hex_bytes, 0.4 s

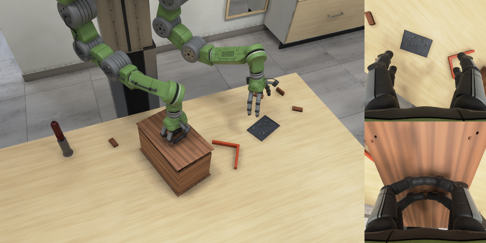R -20 1023 780, 4 100 -3, -80 1 -59, 0, tips 18 -6 129, 18 3 129, -18 10 130, -18 -8 131. L 356 1023 984, 23 96 -13, -50 0 -86, 126, tips 18 74 147, 18 -74 147, -18 -74 147, -18 74 147. Base. Camera 1988, 0 76 65, 100 0 0

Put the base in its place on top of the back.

7EE8008A986176E7EBFFF800800800800800800800800800800800800800800800800800800000800800800800800800800800800800800800800800800
